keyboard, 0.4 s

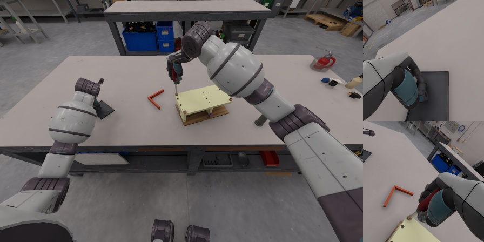R -30 387 564, -2 100 5, -52 -5 85, 23, tips 19 35 153, 33 78 155, 9 78 154. L -556 592 522, 0 99 11, 99 1 -12, 0, tips 24 -50 133, 28 -65 136, 9 -54 84. Base. Head 8 54. Camera 599, 0 81 59, 100 0 0

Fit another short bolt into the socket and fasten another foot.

R> x15 L> d29 r15 s6 i4 e10 l2 middle 0 -1 -2
